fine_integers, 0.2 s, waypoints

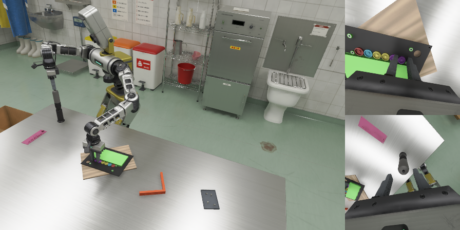R 441 7 273, 0 0 -100, -28 -96 0, 56. L 459 521 29, 0 0 -100, 45 -89 0, 25. Base. Camera 902 1477 986, -62 -57 -53, -71 70 9
44138,747,27335,31085,-4392,-29,5585,45945,52109,2879,30520,7292,-5,2452,0,0,0

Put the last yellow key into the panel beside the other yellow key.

44148,755,27318,31090,-4417,6,5585,45878,52251,2876,30623,7321,-74,2439,-1,9,10
